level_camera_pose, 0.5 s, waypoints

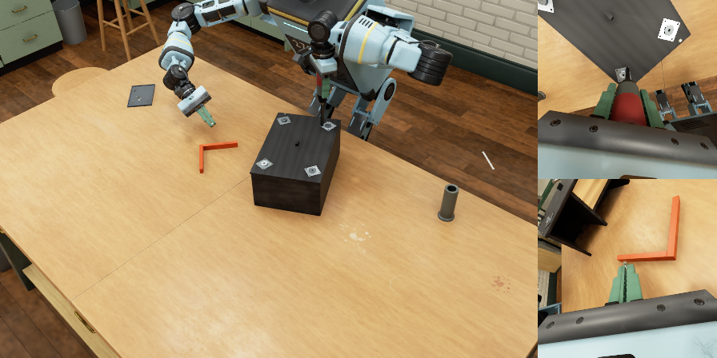R -267 1137 1574, 59 54 -60, -81 42 -42, 2. L 108 936 1436, 0 100 -1, -27 1 96, 36. Base. Camera 1210, -4 67 74, 100 6 0
R433784643559554440419542458002 L527734609500600499473501596036 B500500500

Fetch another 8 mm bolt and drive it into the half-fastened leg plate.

R453778623568530433428509431000 L527735609500600500474500596001
